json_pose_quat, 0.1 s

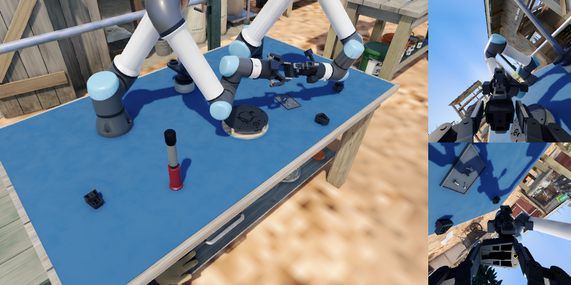R 445 205 195, 33 91 -27, -58 42 70, 56. L 449 246 197, -33 -91 26, -73 7 -68, 53. Camera 1108 -781 788, -57 50 -65, 66 75 0
{"right": {"position": [0.445, 0.205, 0.195], "rotation": [0.318, -0.164, 0.779, 0.515], "gripper": 0.056}, "left": {"position": [0.449, 0.246, 0.197], "rotation": [0.427, 0.132, -0.593, 0.670], "gripper": 0.053}}

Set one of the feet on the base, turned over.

{"right": {"position": [0.445, 0.204, 0.195], "rotation": [0.318, -0.165, 0.778, 0.516], "gripper": 0.046}, "left": {"position": [0.450, 0.247, 0.197]}}
